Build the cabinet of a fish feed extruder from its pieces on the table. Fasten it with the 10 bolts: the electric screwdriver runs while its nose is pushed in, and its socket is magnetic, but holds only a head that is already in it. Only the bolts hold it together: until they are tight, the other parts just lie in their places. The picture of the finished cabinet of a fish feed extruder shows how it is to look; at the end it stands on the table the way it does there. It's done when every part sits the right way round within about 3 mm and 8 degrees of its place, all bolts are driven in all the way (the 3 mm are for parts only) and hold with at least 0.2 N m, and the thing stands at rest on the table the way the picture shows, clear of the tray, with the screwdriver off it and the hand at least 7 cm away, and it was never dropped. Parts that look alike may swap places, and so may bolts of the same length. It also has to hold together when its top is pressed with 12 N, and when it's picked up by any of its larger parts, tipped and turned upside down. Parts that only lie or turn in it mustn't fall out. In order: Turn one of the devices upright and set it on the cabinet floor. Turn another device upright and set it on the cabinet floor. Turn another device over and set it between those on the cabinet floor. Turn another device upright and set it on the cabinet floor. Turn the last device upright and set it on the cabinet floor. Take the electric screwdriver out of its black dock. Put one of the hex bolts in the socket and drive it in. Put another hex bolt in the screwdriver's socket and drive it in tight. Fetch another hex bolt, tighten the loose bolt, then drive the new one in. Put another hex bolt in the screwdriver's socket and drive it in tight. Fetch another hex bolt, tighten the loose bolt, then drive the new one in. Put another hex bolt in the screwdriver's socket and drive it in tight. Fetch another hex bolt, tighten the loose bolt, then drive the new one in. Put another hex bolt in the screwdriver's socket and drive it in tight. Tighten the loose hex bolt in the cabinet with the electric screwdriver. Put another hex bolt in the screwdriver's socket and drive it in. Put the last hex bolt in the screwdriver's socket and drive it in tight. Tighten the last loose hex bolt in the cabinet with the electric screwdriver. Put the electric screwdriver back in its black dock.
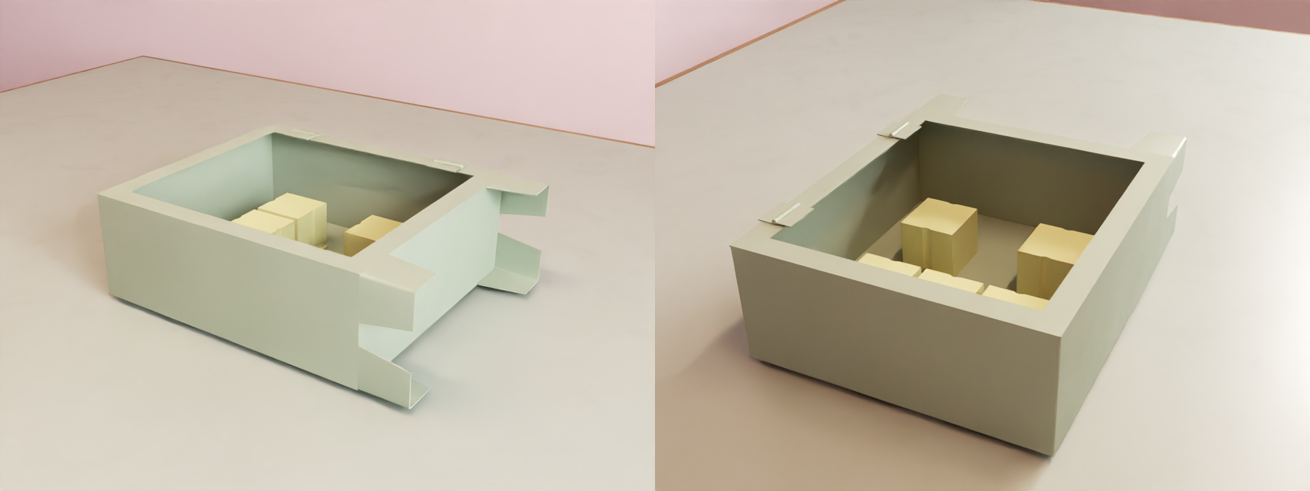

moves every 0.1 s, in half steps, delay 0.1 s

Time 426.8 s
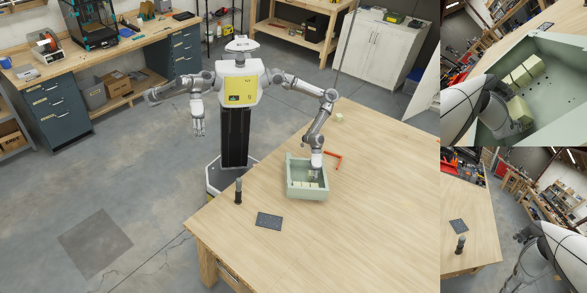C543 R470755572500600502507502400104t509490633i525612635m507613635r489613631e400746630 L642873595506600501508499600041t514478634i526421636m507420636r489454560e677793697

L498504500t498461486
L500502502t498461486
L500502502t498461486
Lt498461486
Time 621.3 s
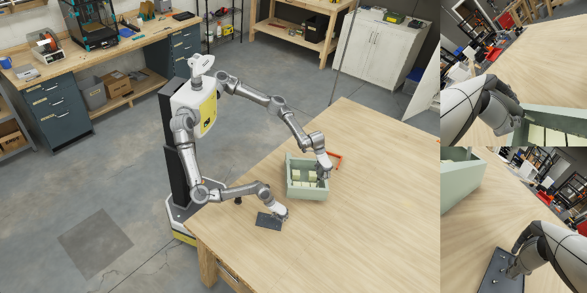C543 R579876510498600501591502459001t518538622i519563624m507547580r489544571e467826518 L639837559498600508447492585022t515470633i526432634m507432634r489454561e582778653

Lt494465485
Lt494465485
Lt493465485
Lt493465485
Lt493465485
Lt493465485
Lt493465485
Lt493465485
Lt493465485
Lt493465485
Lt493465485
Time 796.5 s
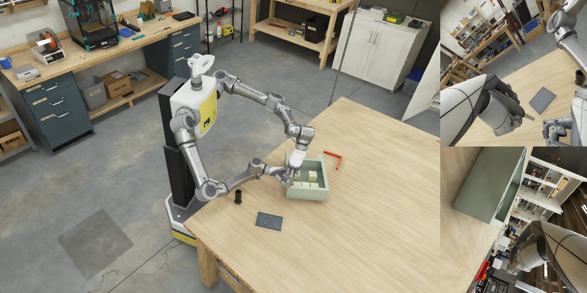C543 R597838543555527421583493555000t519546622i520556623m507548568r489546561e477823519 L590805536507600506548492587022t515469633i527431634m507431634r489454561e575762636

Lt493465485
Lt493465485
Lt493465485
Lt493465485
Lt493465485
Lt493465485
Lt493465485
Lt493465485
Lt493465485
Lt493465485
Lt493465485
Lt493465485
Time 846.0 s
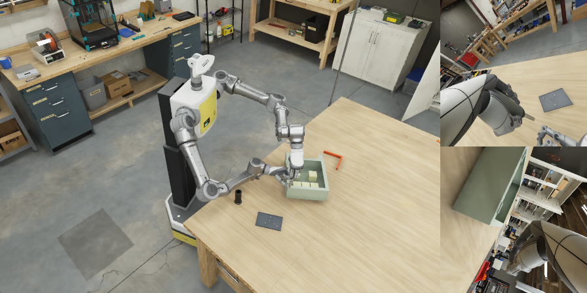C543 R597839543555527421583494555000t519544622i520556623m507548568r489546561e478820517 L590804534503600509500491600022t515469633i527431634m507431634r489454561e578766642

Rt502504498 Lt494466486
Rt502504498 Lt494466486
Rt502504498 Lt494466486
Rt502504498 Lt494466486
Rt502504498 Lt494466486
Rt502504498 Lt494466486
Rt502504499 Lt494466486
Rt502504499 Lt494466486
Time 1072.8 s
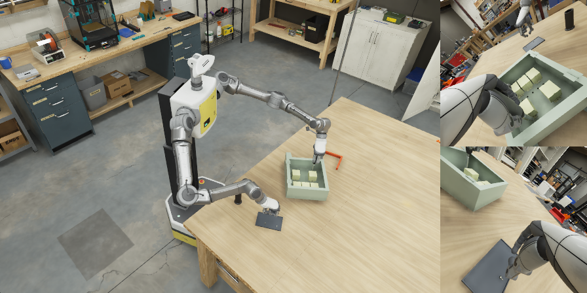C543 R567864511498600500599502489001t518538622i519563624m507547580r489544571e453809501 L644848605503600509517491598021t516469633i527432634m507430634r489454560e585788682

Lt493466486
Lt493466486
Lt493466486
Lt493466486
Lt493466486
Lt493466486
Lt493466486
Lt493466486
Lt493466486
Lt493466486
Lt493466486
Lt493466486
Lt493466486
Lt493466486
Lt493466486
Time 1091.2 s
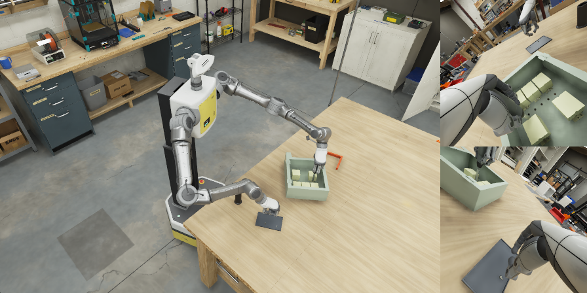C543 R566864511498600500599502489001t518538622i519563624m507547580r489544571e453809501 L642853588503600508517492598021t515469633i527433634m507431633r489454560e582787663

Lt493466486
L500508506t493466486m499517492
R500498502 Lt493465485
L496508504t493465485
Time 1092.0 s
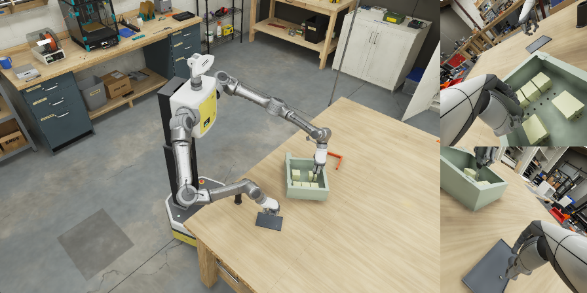C543 R566864511498600500599502489001t518538622i519563624m507547580r489544571e453809501 L642854588502600508517491598021t515469633i527433634m507431633r489454560e582787662

L496508506t493465485
L496510506t493465485
Lt493465485
L498510506t493465485
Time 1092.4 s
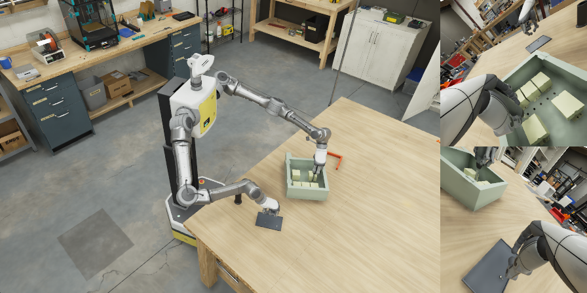C543 R566864511498600500599502489001t518538622i519563624m507547580r489544571e453809501 L642854588503600508517491598021t515469633i527433634m507431633r489454560e582788663

Lt493465485
Lt492465485
Lt492465485
Lt492465485
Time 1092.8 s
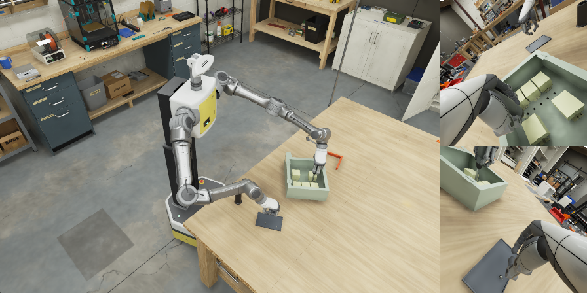C543 R566864511498600500599502489001t518538622i519563624m507547580r489544571e453809501 L642854588502600508517491598021t515469633i527433634m507431633r489454560e582788662

L496510506t492465485
Lt492465485
Lt492465485
Lt492465485
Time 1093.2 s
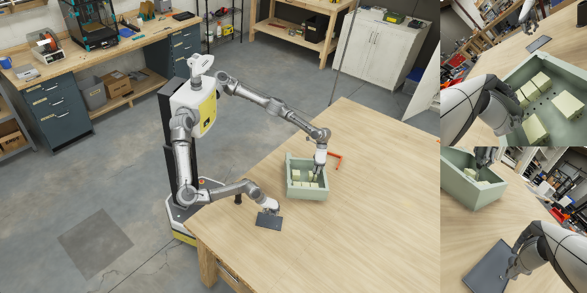C543 R566864511498600500599502489001t518538622i519563624m507547580r489544571e453809501 L642854588503600508517491598021t515469633i527433634m507431633r489454560e582788662

Lt492465485
Lt492465485
Lt492465485
Lt492465485
Lt492465485
Lt492465485
Lt492465485
Lt492465485
Lt492465485
Lt492465485
Lt492465485
Lt492465485
Lt492465485
Lt492465485
Lt492465485
Lt492465485
Lt492465485
Lt492465485
Lt492465485
Lt492465485
Lt492465485
Lt492465485
Lt492465485
Lt492465485
Lt492465485
Lt492465485
Lt492465485
Lt492465485
Lt492465485
Lt492465485
Lt492465485
Lt492465485
Lt492465485
Lt492465485
Lt492465485
Lt492465485
Lt492465485
Lt492465485
Lt492465485
Lt492465485
R500494502 L498508506t492465485
R500484504 L496504506t492465485
R500468504 L496494506t492465485
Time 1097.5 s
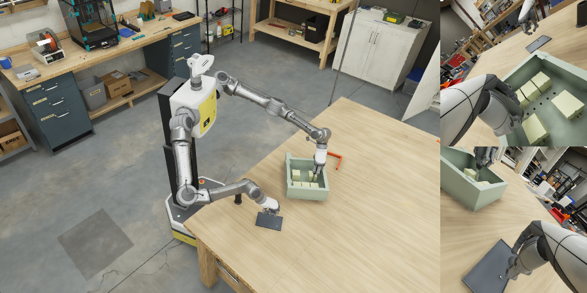C543 R566864511498600500599502489001t518538622i519563624m507547580r489544571e453809501 L642854588503600508517491598021t515469633i527433634m507431633r489454560e582788662

R500454502 L496484506t492465485e506490506
R498434502 L496468504t492465485
R496418504 L496450502t492466485
R494408504 L496428502t492465485
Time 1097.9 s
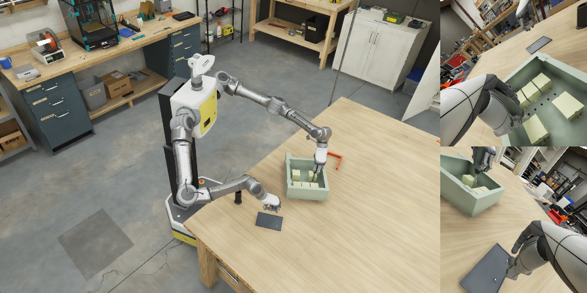C543 R567853511498600500599502489001t518538622i519563624m507547580r489544571e453805499 L642850588503600508517491598021t516469633i527433634m507430634r489454560e583787665

R496406502e513446477 L496420504t492465485
R498416500 L496410504t492465485
R502428498 L498402504t492466485
R502448502 L498394504t492466485
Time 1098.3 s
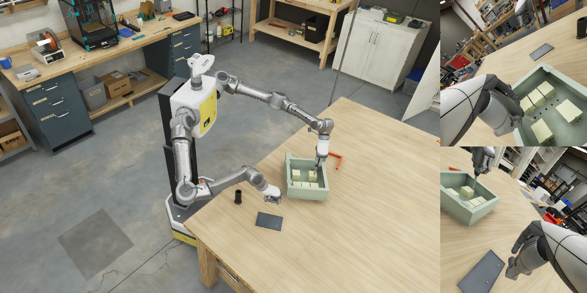C543 R566835511498600500599502489001t518538622i519563624m507547580r489544571e454795494 L641834588503600508517491598021t516469633i527433634m507430634r489454560e586781670

R500464502 L498390502t492465485
R500480502 L498396502t492466485
L496410500t492466485e506448488
L496434500t492466485
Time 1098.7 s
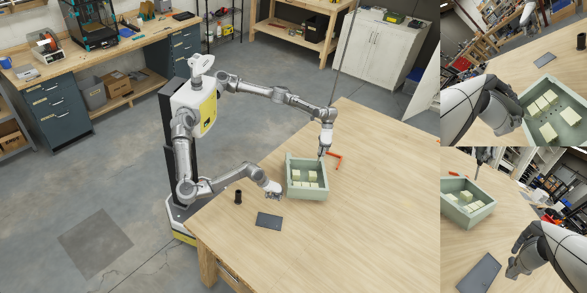C543 R567829511498600500599502489001t518538622i519563624m507547580r489544571e455791492 L641813588503600508517491598021t516469633i527433634m507430634r489454560e588771672

L498452502t492466485
L498470502t492466485
R498498504 Lt492466485
Lt492466485
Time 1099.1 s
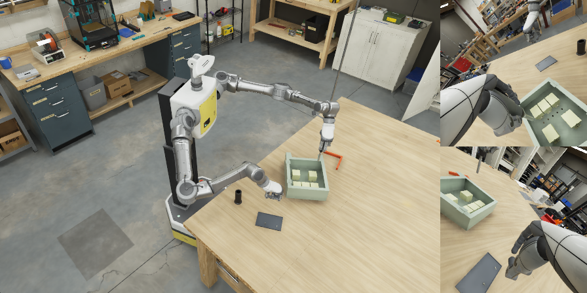C543 R567829511498600500599502489001t518538622i519563624m507547580r489544571e455791492 L642805588503600508517491598021t516469633i527433634m507430634r489454560e589765671

Lt492466485
Lt492466485
Lt492466485
Lt492466485
Lt492466485 B500501503
Lt492466485 B502503515
Lt492466485 B505507532
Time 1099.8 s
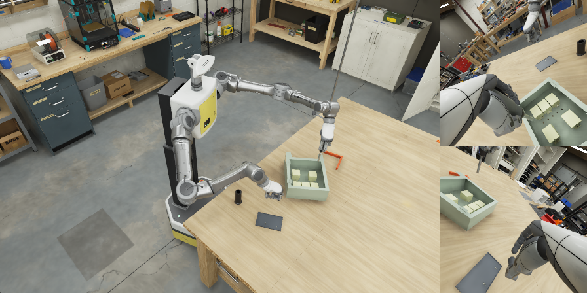C543 R567829511498600500599502490001t518538622i519563624m507547580r489544571e456791492 L642805588503600508517491598021t516469633i527433634m507430634r489454560e589765671

Lt492466485 B507511548
Lt492466485 B508515560
Lt492466485 B509517567
Lt492466485 B509517569
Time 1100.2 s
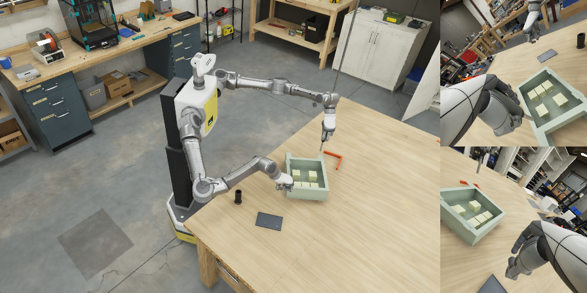C543 R587830529498600500600502502001t518538622i519563624m507547580r489544571e479791497 L651805615502600509505491599021t516469633i527433634m507430634r489454560e589765691

Lt492466485 B509516565
Lt492466485 B507513557
Lt492466485 B506510543
Lt492466485 B503506526
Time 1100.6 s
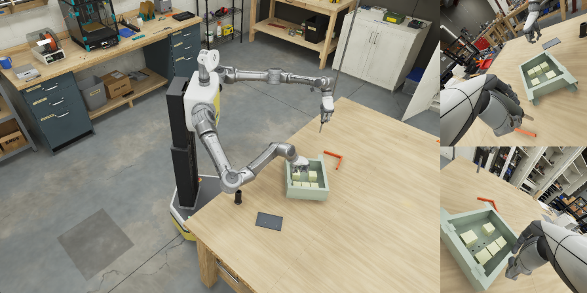C543 R611829561497600499598503520001t518538622i519563624m507547580r489544571e511791509 L659805658500600508486492599021t516469633i527433634m507430634r489454560e583765721

Lt492466485
R496498496 Lt492466485
Lt492466485
Lt492466485
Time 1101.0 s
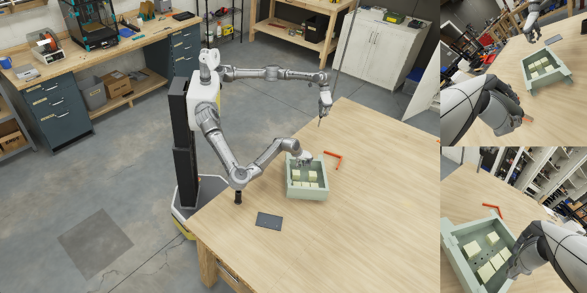C543 R616829570498600499597503525001t518538622i519563624m507547580r489544571e518791513 L659805668500600508482492598021t516469633i527433634m507430634r489454560e581765728

Lt492466485
Lt492466485
Lt492466485
Lt492466485
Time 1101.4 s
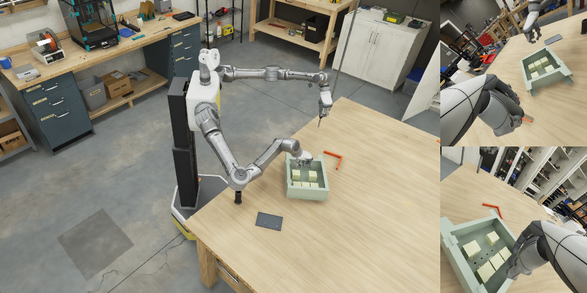C543 R616829570498600499597503525001t518538622i519563624m507547580r489544571e518791513 L660805668499600509482491598021t516469633i527433634m507430634r489454560e581765727

Lt492466485
Lt492466485
Lt492466485
Lt492466485
Lt492466485
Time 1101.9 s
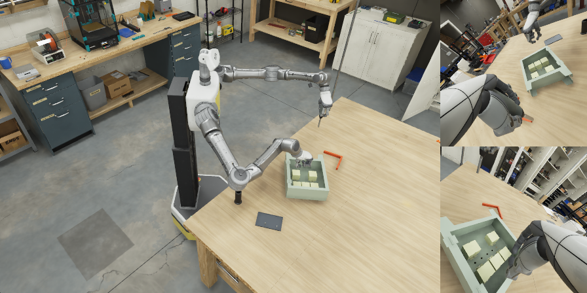C543 R616829569498600499597502525001t518538622i519563624m507547580r489544571e518791513 L660805668500600509482491598021t516469633i527433634m507430634r489454560e581765727

Lt492466485
Lt492466485
Lt492466485
Lt492466485
Lt492466485
R494500496496496502500 Lt492466485
R491504488490490506500 Lt492466486
R485510473484480509500 Lt492466486
R478518463477472513500 Lt492466485
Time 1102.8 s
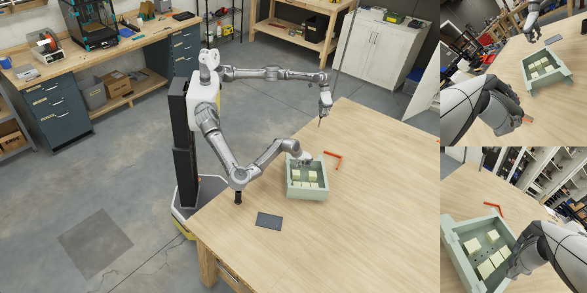C543 R615830568496600496596505528001t518538622i519563624m507547580r489544571e518790513 L659805668500600509482491598021t516469633i527433634m507430634r489454560e581765727

R470524451471464517500 Lt492466485
R464528442469456521500 Lt492466485
R463530438471452523500 Lt492466485
R461528438473450523500 Lt492466485
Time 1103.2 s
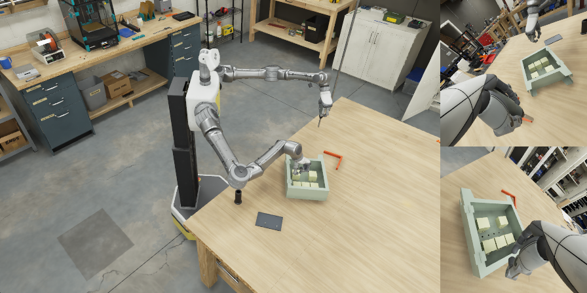C543 R610835557488596475585523548001t518538622i519563624m507547580r489544571e518783510 L659805668500600509482491598021t516469633i527433634m507430634r489454560e581765727

R459528438477448525500 Lt492466485
R459528438479446525500 Lt492466485
R458530440483446525500 Lt492466485
R458530444487446525500 Lt492466485
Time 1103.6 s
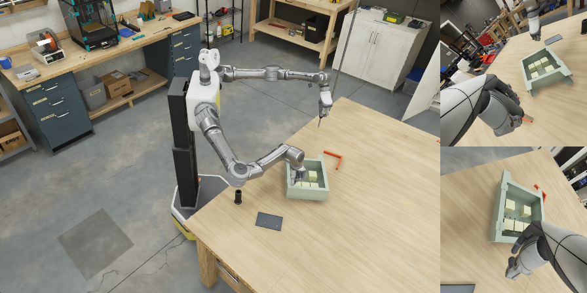C543 R602841544486588454557545569001t518538622i519563624m507547580r489544571e517777508 L659805668500600509482491598021t516469633i527433634m507430634r489454560e581765727

R458530444491444526500 Lt492466485
R456528448495444526500 Lt492466485
R456528452501444526500 Lt492466485
R456528454503444526500 Lt492466485
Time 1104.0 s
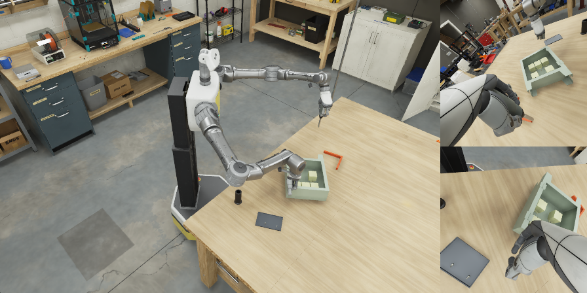C543 R594848532491582444517557580001t518538622i519563624m507547580r489544571e516775507 L660805668500600509482491598021t516469633i527433634m507430634r489454560e581765727

R456530456507444524500 Lt492466485
R454530458511444524500 Lt492466485
R454530460515444523500 Lt492466486
R454530462519446523500 Lt492466486
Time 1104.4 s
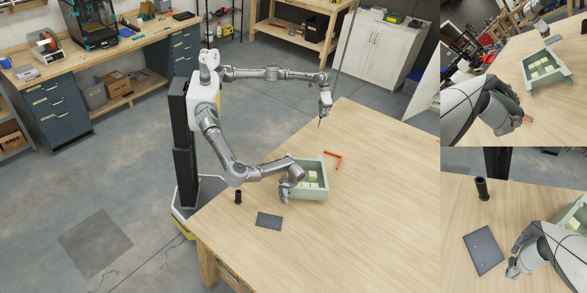C543 R585855523499584446474552581001t518538622i519563624m507547580r489544571e514775507 L660805668500600509482491598021t516469633i527433634m507430634r489454560e581765727

R453530466523446521500 Lt492466485
R453530470527448519500 Lt492466485
R453530474529450517500 Lt492466485
R453532478531450515500 Lt492466485
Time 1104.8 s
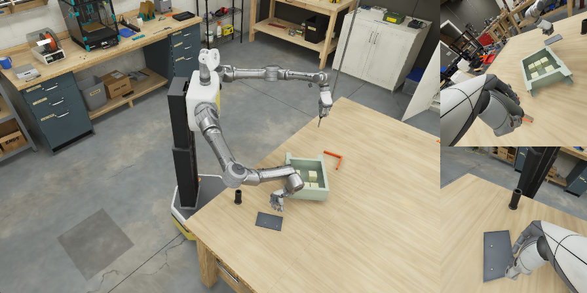C543 R575862516504592462437532571001t518538622i519563624m507547580r489544571e512776506 L659805668500600509482491598021t516469633i527433634m507430634r489454560e581765727

R457532482533454513500 Lt492466485
R459534484534458511500 Lt492466485
R466534489528468507500 Lt492466485
R476532493522476505500 Lt492466486
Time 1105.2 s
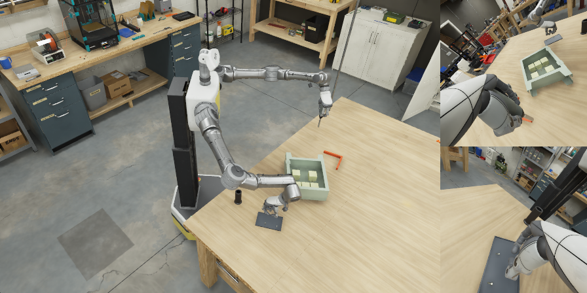C543 R566869513504599487415510551001t518538622i519563624m507547580r489544571e511780506 L659805668500600509482491598021t516469633i527433634m507430634r489454560e581765727

R486526499512486504500 Lt492466486
R492518502506494502500 Lt492466485
Lt492466485
R496500500 Lt492466485
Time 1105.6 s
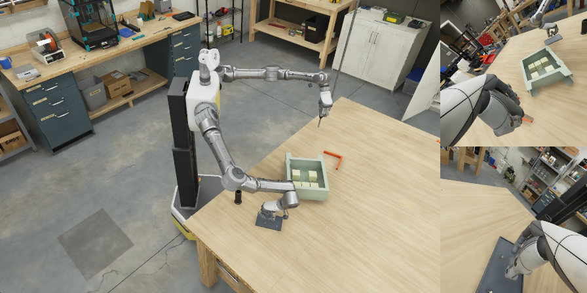C543 R563876513501600498409502541001t518538622i519563624m507547580r489544571e512784508 L660805667500600509482491598021t516469633i527433634m507430634r489454560e581765727

R498498502 Lt492466485
R498498502 Lt492466486
Lt492466486
Lt492466485
Lt492466485
Lt492466485
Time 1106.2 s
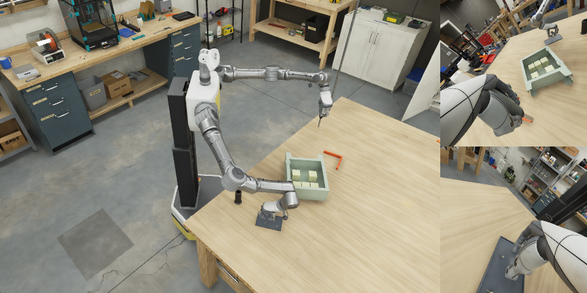C543 R563876512502600498409502541001t518538622i519563624m507547580r489544571e512784508 L659805667500600509482491598021t516469633i527433634m507430634r489454560e581765727

Lt492466485
Lt492466486
Lt492466486
Lt492466485
Lt492466485
Lt492466485
Lt492466486
Lt492466486
Lt492466485
Lt492466485
Lt492466485
Lt492466486
Lt492466486
Lt492466485
Lt492466485
Lt492466485
Lt492466486
Lt492466486
Lt492466485
Lt492466485
Lt492466485
Lt492466486
Lt492466486
Lt492466485
Lt492466485
Lt492466485
Lt492466486i496513496
Lt492466486
Lt492466485
Lt492466485i497514495
Lt492466485
Lt492466485
Lt492466485
R496500500 Lt492466485
R494508494 Lt492466485
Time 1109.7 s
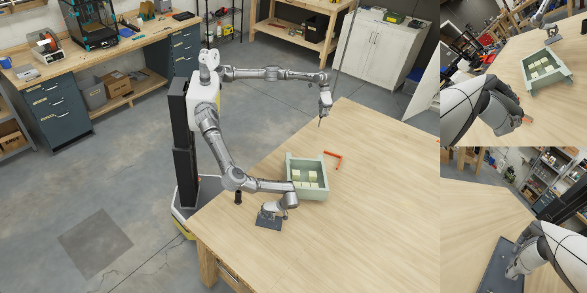C543 R563876512502600498409502541001t518538622i519563624m507547580r489544571e512784508 L659805668500600509482491598021t516469633i526432634m507430634r489454560e581765727

R492518490 Lt492466485
R489524486 Lt492466485
R489524486 Lt492466485
R492518492 Lt492466485
